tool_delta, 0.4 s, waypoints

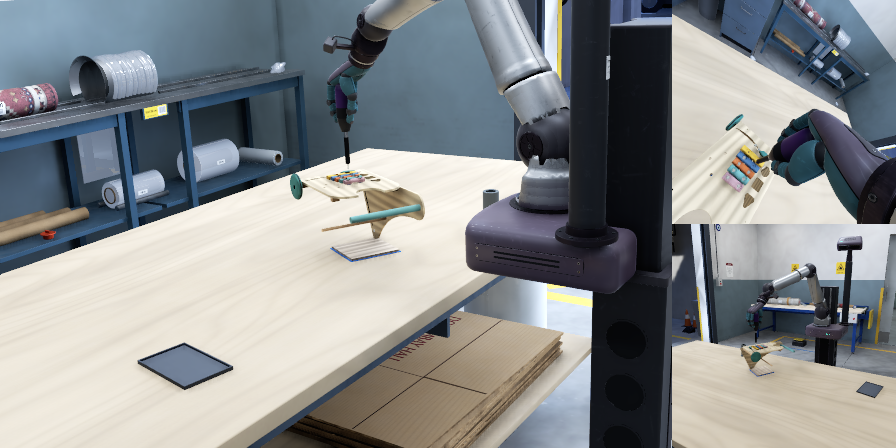R -2 313 1908, -1 100 0, -58 0 82, 26, tips 15 25 124, 21 66 126, 4 66 125, -13 59 122, -28 61 109. Base. Camera 622, -2 28 96, 100 6 0

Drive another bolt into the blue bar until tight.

R497495499500500500485t503535486i499477491m501487495r500500500l500500500 B500500500
